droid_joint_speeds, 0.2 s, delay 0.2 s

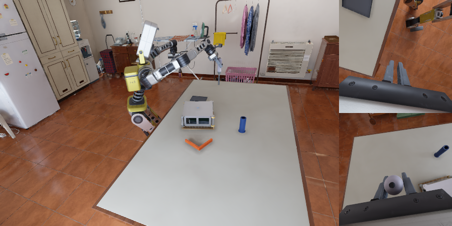R joints 118 17 -104 62 -97 84 -114, 639 -157 360, 53 -23 -82, -39 -92 0, 35. L joints 96 67 -69 121 -74 111 -55, 339 274 273, 0 0 -100, -92 39 1, 11. Torso joints 359. Base. Camera 53 -1590 873, 8 85 -52, 98 -15 -9

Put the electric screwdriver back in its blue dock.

[0.02, 0.06, -0.01, 0.06, 0.00, 0.02, 0.01, 0.87, 0.00, -0.04, 0.00, -0.02, -0.01, -0.01, -0.01, 0.90, 0.000, -0.019, 0.001, 0.51]
